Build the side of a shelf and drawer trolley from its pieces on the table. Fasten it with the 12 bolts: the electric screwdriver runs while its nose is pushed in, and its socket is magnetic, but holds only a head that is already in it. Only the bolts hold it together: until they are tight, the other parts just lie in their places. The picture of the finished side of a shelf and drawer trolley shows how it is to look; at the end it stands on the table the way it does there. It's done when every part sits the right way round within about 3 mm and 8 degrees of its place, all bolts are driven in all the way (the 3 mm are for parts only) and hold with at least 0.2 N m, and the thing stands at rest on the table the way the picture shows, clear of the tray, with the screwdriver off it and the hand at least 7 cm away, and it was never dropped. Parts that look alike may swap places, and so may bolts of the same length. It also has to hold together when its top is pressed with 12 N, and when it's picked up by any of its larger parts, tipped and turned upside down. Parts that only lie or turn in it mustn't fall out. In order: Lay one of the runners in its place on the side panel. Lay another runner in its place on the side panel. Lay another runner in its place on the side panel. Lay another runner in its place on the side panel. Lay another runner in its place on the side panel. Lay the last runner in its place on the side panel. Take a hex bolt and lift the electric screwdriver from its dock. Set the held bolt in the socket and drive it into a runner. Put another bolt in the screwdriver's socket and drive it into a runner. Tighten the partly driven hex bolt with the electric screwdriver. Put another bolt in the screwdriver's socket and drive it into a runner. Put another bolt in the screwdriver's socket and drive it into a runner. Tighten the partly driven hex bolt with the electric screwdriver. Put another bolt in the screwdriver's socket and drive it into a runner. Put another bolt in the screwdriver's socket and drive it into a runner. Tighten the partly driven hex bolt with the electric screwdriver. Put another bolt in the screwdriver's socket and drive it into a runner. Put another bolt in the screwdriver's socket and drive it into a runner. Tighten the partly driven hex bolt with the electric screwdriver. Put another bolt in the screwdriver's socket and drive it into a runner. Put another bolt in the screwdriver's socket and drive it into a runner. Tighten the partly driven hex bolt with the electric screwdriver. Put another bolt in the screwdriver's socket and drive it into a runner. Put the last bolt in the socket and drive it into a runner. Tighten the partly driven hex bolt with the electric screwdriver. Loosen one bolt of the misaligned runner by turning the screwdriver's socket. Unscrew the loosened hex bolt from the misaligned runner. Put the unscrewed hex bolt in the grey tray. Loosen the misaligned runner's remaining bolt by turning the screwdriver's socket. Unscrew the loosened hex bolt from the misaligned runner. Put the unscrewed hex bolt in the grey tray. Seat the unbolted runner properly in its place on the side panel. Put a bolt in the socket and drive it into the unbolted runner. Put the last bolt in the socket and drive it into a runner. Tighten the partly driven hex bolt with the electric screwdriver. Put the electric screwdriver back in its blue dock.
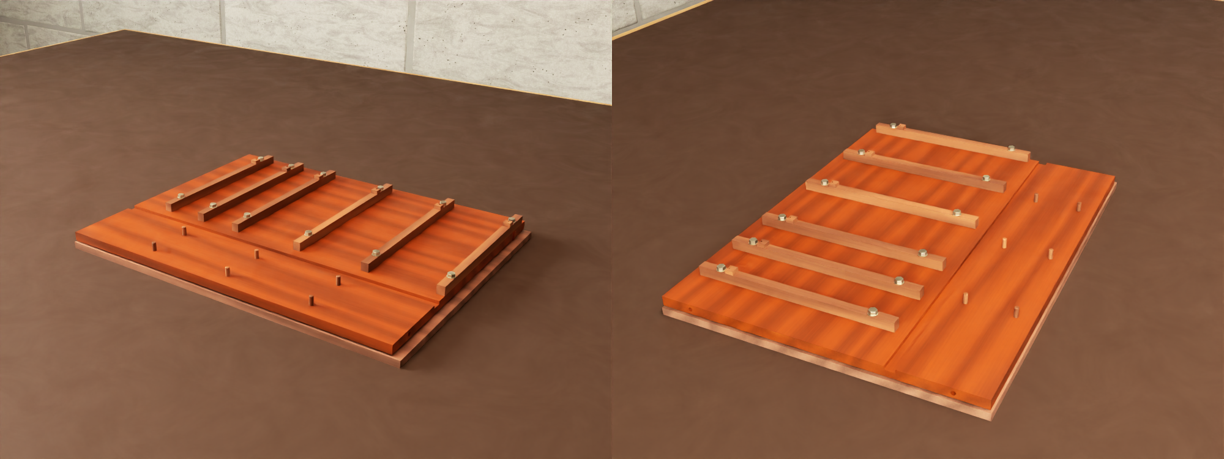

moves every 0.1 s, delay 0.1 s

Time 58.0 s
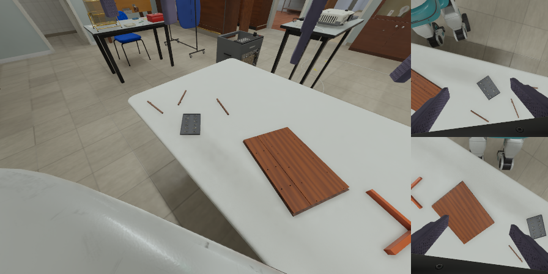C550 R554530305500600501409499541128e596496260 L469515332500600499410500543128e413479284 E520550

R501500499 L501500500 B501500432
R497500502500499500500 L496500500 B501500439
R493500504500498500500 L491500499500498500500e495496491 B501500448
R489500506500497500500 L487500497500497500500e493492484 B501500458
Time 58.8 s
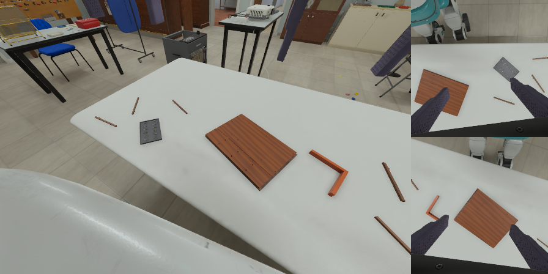C550 R548529308500600501406499535128e593495259 L461515330500600499407500537128e411478282 E520550

R488500507500496500500 L486500495500496500500
R495500503 L493500498e497499494
R499500501
R500500500
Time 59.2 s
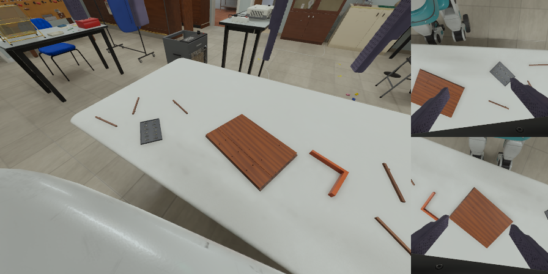C550 R544529311500600501405499530128e588494262 L456515328500600499405500532128e407478277 E520550

hold
L499500500
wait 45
E495501
E474505
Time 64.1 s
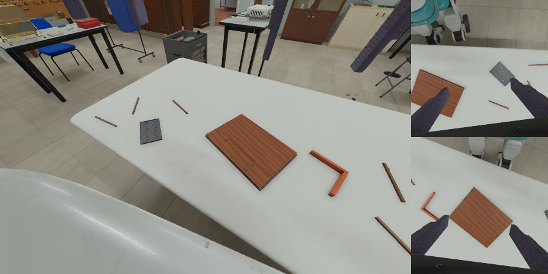C550 R544529311500600501405499531128e588494262 L456515328500600499405500532128e407477277 E520550

E442509
E413514
E398516
E405515
